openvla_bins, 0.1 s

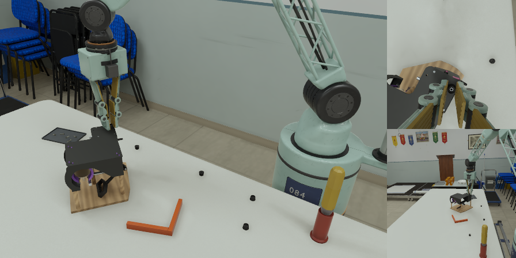R -274 -26 1064, -3 87 49, 76 -30 57, 16. Base. Camera 1461, 2 -87 -49

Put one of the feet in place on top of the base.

128 128 128 128 128 128 13 128 128 128
